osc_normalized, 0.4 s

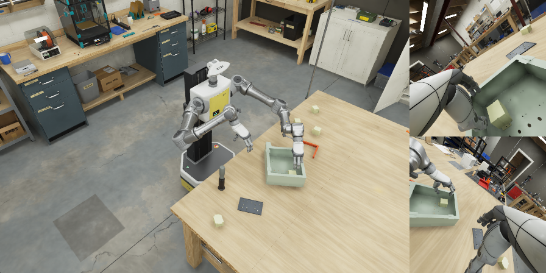R 576 -278 309, 0 0 -100, 100 0 0, 104, tips 9 -10 133, 25 112 135, 7 113 135, -11 113 131. L 832 -32 125, 22 -14 -96, -60 76 -25, 58, tips 13 -14 134, 25 -88 135, 7 -88 135, -11 -44 71. Base. Camera 1325 -1341 1554, -53 51 -68, 71 71 -1

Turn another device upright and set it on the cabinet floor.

[0.000, 0.000, 0.000, 0.000, 0.000, 0.000, -1.00, 0.000, 0.000, 0.000, 0.000, 0.000, 0.000, 0.000, 0.000, 0.000, 0.000, 0.000, 0.000, 0.003, 0.361, 0.152, 0.058, 0.146, 0.037, -0.10, 0.000, 0.000, 0.000, 0.000, 0.000, 0.000, 0.000, 0.000, 0.000, 0.000, 0.000, 0.000, 0.000, 0.000, 0.000]
